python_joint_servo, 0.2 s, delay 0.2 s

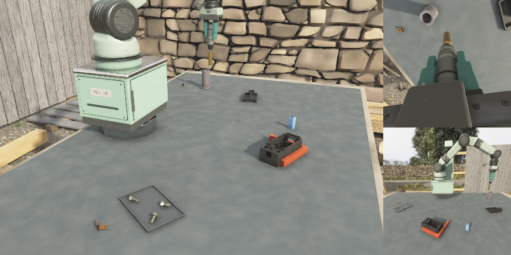R joints -67 45 20 78 -16 60 8, 116 531 261, 0 -1 -100, 99 -16 0, 30. Camera 638 -919 476, -36 84 -40, 92 39 -1
arm.servo_j([-1.164, 0.780, 0.341, 1.361, -0.271, 1.053, 0.143])
arm.gripper.move(0.030)

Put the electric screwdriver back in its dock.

arm.servo_j([-1.268, 0.910, 0.330, 1.169, -0.285, 1.108, 0.199])
arm.gripper.move(0.020)
